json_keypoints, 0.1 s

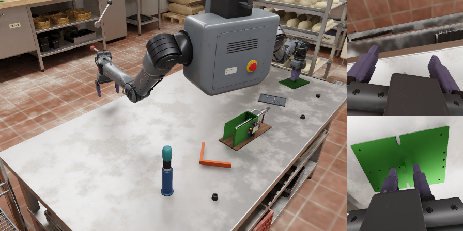R 320 -805 796, 0 0 -100, -14 99 0, 30. L 617 319 809, 0 0 -100, 0 -100 0, 94. Base. Camera -902 692 1616, 75 -39 -53, -45 -89 1
{"right": {"points": [320.6, -805.4, 915.7, 323.5, -830.0, 795.7, 316.8, -780.4, 795.8]}, "left": {"points": [616.8, 319.2, 928.7, 616.9, 262.4, 808.6, 616.9, 376.4, 808.8]}, "base": [0.0, 0.0, 0.000]}

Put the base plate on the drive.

{"right": {"points": [321.0, -806.1, 903.7, 324.1, -831.3, 783.8, 317.3, -781.7, 783.7]}, "left": {"points": [616.6, 319.0, 928.5, 616.6, 262.1, 808.5, 616.7, 376.1, 808.6]}, "base": [-0.1, 0.1, 0.000]}
